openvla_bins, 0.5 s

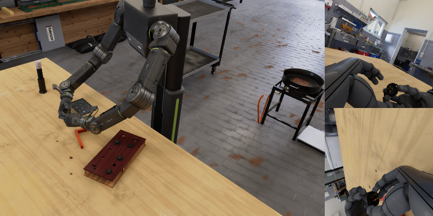R -505 17 1552, 47 25 -85, -36 93 7, 21, tips 12 19 105, 20 54 106, 5 52 105, -8 35 50, -18 34 46. L -480 31 1522, -53 -22 82, 84 1 55, 42, tips 12 -12 104, 20 -67 106, 5 -67 105, -8 -34 55, -17 -33 50. Base. Camera 1787, 8 -82 -57

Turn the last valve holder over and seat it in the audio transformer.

128 128 128 128 128 128 19 128 128 128 128 128 128 128 128 128 128 128 128 128 128 128 118 121 134 132 129 132 133 128 128 128 128 128 128 128 128 128 128 128 128 128 128 128 128 128 128
